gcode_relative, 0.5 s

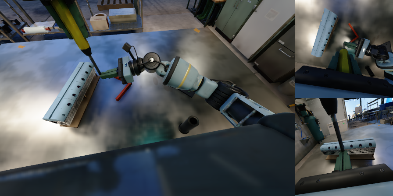R 534 121 898, 0 99 -16, 100 0 0, 1. L 538 133 1064, -1 -1 -100, 0 -100 1, 30. Base. Camera 209 -11 1205, 51 -9 -85, -17 -99 0

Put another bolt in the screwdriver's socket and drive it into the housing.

T1 G91 G1 X0.2 Y-0.5 Z-0.1 A0.0 B0.0 C0.0 S10.3
T2 G91 G1 X0.0 Y0.0 Z0.0 A0.0 B0.0 C0.0 S0.3
